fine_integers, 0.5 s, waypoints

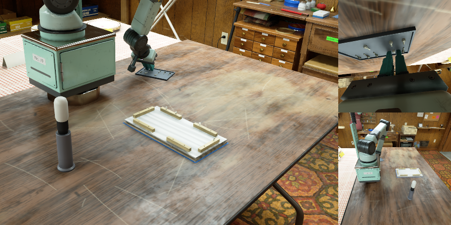R 25 388 23, -23 63 -74, -94 -34 0, 11. Camera 1155 -823 655, -57 68 -46, 75 66 5
2472,38775,2250,-21324,14899,8202,1118

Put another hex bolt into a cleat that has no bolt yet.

2468,38775,2648,-21324,14899,8202,18
